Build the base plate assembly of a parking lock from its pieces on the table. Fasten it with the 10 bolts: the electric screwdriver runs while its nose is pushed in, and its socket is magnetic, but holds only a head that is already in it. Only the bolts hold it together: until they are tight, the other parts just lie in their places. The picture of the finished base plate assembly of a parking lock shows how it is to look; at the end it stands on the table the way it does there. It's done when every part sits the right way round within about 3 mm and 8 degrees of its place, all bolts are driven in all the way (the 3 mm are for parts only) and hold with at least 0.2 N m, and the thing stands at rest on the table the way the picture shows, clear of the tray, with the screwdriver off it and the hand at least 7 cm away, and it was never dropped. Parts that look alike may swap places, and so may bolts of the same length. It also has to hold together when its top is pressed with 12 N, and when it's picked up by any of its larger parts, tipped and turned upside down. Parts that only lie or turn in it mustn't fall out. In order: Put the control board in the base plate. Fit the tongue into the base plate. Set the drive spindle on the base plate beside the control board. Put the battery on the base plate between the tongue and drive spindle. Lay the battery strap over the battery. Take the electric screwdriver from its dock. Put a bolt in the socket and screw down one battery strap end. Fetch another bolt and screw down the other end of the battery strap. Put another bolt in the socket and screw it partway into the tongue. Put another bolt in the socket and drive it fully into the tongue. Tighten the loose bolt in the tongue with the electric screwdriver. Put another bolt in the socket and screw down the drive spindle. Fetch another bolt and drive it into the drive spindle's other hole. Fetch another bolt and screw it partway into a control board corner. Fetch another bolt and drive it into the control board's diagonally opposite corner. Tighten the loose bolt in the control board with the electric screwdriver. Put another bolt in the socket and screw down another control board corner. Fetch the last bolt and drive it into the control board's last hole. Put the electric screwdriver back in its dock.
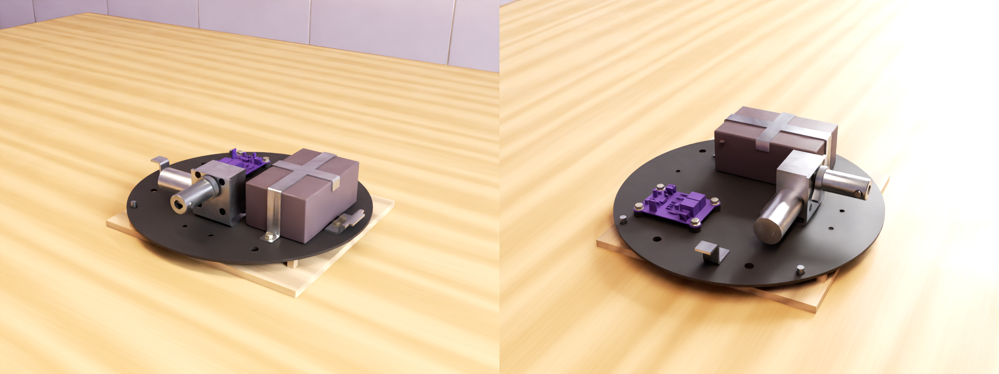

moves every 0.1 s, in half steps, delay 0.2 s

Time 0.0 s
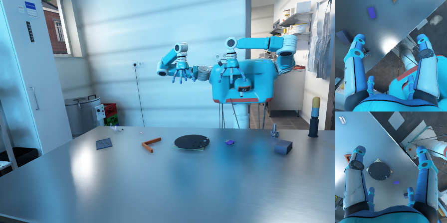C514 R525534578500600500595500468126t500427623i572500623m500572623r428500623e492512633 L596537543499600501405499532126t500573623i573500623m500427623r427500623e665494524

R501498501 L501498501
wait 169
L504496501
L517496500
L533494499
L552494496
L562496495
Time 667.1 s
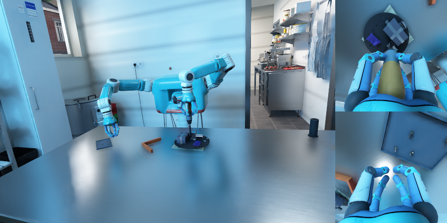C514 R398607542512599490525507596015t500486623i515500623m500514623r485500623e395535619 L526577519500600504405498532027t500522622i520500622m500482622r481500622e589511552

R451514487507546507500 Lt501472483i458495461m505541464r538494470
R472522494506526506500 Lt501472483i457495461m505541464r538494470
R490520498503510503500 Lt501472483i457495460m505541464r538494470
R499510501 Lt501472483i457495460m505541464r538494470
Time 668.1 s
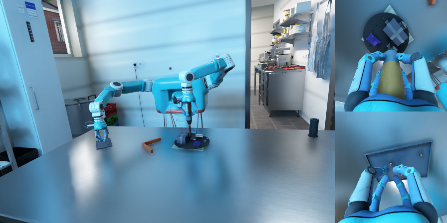C514 R386612539503600494559503581015t500486623i515500623m500514623r485500623e400541611 L526577519500600504405498532027t500522622i520500622m500482622r481500622e588511552

Lt501472483i458495461m505541464r538494470
Lt501472483i457495461m505541464r538494470
Lt501472483i457495460m505541464r538494470
Lt501472483i457495460m505541464r538494470
Lt501472483i457495461m505541464r538494470
Lt501472483i458495461m505541464r538494470
Lt501472483i457495461m505541464r538494470
Lt501472482i457495460m505541464r538494469
Lt501472483i457495460m505541464r538494470
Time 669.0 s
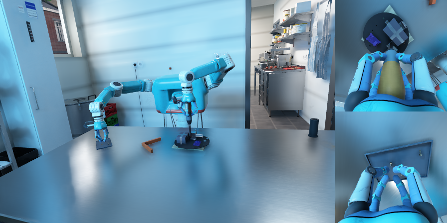C514 R386612539503600494559503581015t500486623i515500623m500514623r485500623e400541611 L526577519500600504405498532027t500522622i520500622m500482622r481500622e588511552

Lt501472483i457495461m505541464r538494470
Lt501472483i458495461m505541464r538494470
R501498501 Lt501472483i457495461m505541464r538494470
R501504501499502501500 L500496503t501472482i457495460m505541464r538494469
R501512499 L499498504t501472483i457495460m505541464r538494470
R500514500497500500500 Lt501472483i457495461m505541464r538494470
R500514500 L500498503t501472483i458495461m505541464r538494470
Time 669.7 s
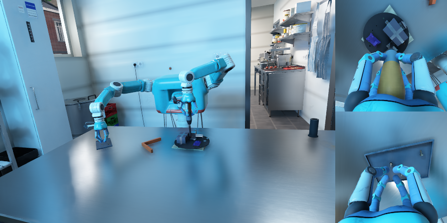C514 R386614539502600494560503580015t500486623i515500623m500514623r485500623e401541611 L526577520499600504405498532027t500522622i520500622m500482622r481500622e588511552

R499512501 Lt501472483i457495461m505541464r538494470
R501510501 L501498501t501472482i457495460m505541464r538494469
R501506501 L501498501t501472483i457495460m505541464r538494470
R500504503 Lt501472483i457495461m505541464r538494470
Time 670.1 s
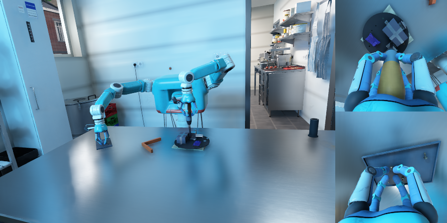C514 R386617538503600493559504580015t500486623i515500623m500514623r485500623e401544611 L526578520500600504405498532027t500522622i520500622m500482622r481500622e588512552

L500498503t501472483i458495461m505541464r538494470
Lt501472483i457495461m505541464r538494470
L500500503t501472482i457495460m505541464r538494469
Lt501472483i457495460m505541464r538494470
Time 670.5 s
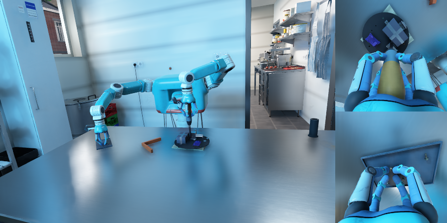C514 R386618538503600493559504580015t500486623i514500623m500514623r485500623e401544611 L526579520500600504405498532027t500522622i520500622m500482622r481500622e588512552

Lt501472483i457495461m505541464r538494470
Ri502500501m500501501 L500496500t501472483i458495461m505541464r538494470
Lt501472483i457495461m505541464r538494470
Lt501472483i457495460m505541464r538494470
Rm500502501 L500494503t501472483i457495460m505541464r538494470
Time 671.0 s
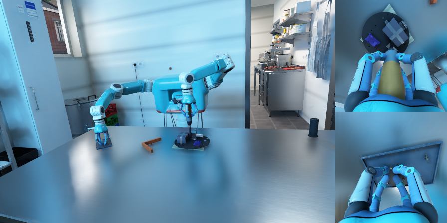C514 R386618538503600493559504580015t500486623i514500623m500514623r485500623e401544611 L526579520500600504405498532027t500522622i520500622m500482622r481500622e588512551

Lt501472482i457495460m505541464r538494469
Lt501472483i458495461m505541464r538494470
Ri503500501 Lt501472483i458495461m505541464r538494470
Lt501472482i457495460m505541464r538494469
Lt501472483i457495460m505541464r538494470
Rm500503501 Lt501472482i457495460m505541464r538494469
Lt501472483i458495461m505541464r538494470
Lt501472483i458495461m505541464r538494470
Ri503500502 Lt501472482i457495460m505541464r538494469
Lt501472483i457495460m505541464r538494470
Lt501472482i457495460m505541464r538494469
Lt501472483i458495461m505541464r538494470
Lt501472483i458495461m505541464r538494470
Lt501472482i457495460m505541464r538494469
Lt501472483i457495460m505541464r538494470
Lt501472482i457495460m505541464r538494469
Rt500504500i496500500m500496500r505500500 Lt501472482i458495460m505541464r538494469
R499502501i495500500m500495500 L501494501t501472482i458495460m505541464r538494469
Rt500505500i495500500m500495500r505500500 Lt501472482i458495460m505541464r538494469
R499502501t500505500i495500500m500495500r506500500 L501496501t501472482i457495460m505541464r538494469
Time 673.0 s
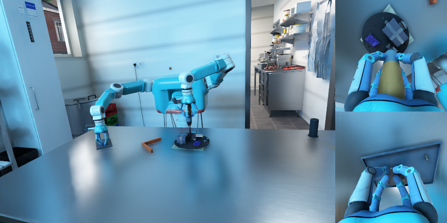C514 R386618538503600493559504580013t500487623i513500623m500514623r487500623e401544611 L526579520500600504405498532027t500522622i520500622m500482622r481500622e588512552

R499504501i495500500m500495500r505500500 L501498501t501472482i457495460m505541464r538494469
Rt500505500i495500500m500495500r506500500 L501500501t501472482i458495460m505541464r538494469
Rt500505500i495500500m500495500r506500499 L500502503t501472483i458495461m505541464r538494470
R499504501t500503499i497500499m500497499r505500498 L500504503t501472483i458495461m505541464r538494470
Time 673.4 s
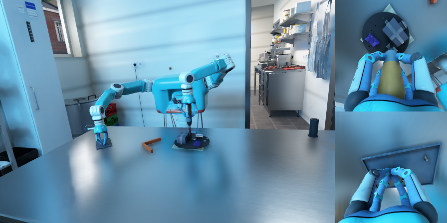C514 R386618538503600493559504580003t500492624i507500624m500508624r492500624e401544611 L526579520499600504405498532027t500522622i520500622m500482622r481500622e589512551

R499502501t500508495i488500493m500488493r514500492 L500506503t501472483i458495461m505541465r538494470
R500500500t500513492i481500488m500480488r522500487 L501508501t501472483i458495461m505541465r538494470
R501492501t500515490i478500485m500477485r524500484 L501506501t501472483i458495461m505541465r538494470
R503484503t500514491i479500486m500478486 L501506501t501472483i458495461m505541465r538494470
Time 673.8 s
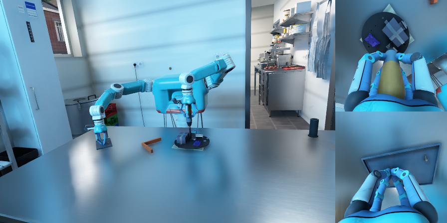C514 R386618538503600493559504580000t500495623i506500623m500507623r493500624e401544611 L526580520499600504405498532027t500522622i520500622m500482622r481500622e589513551

R501476501 Lt501472483i458495461m505541465r538494470
R500474500 L501506504t501472483i458495461m505541465r538494470
R499478501 Lt501472483i457495461m505541465r538494470
R500488503 Lt501472482i458495461m505540465r538494470
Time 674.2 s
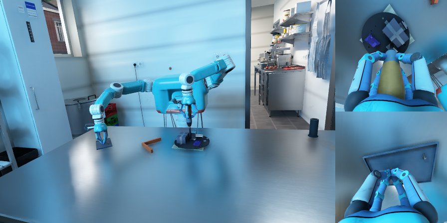C514 R386614538503600493559504580000t500495623i505500623m500506624r494500624e401542611 L526580520499600504405498532027t500522622i520500622m500482622r481500622e589513551

L503506503t501472483i458495462m505540465r538494470
R500496500 Lt501472483i458495462m505541465r538494470
Lt501472483i458495462m505541465r538494470
Lt501472482i458495461m505541465r538494470
